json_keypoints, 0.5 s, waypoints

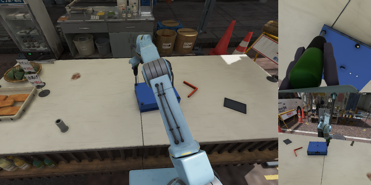R 794 152 259, 24 22 -94, 71 -70 1, 30. Base. Camera 21 180 789, 69 -4 -72, -6 -100 0
{"arm": {"points": [765.4, 125.5, 371.9, 776.4, 170.2, 258.3, 812.2, 134.7, 258.9]}, "base": [0.0, 0.0, 0.000]}

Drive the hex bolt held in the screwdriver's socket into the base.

{"arm": {"points": [768.1, 124.4, 372.2, 789.6, 158.7, 258.8, 803.9, 144.5, 259.0]}}
